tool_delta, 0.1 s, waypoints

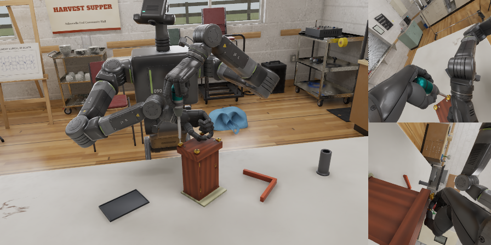R 63 452 890, 59 50 -64, 73 1 68, 0, tips 17 37 106, 18 57 108, 6 43 74, -10 40 66, -21 39 60. L -36 302 865, -5 100 -1, 79 4 61, 27, tips 15 -27 124, 23 -68 125, 7 -70 125, -10 -43 56, -21 -42 51. Base. Camera 654, -2 40 92, 100 5 0

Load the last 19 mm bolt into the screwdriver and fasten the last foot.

R501500500t500501500i500500500m500499499r500500499l500500499 L500500501500500500484t501485496i499506499m501510496r500500500l500500500 B500500500
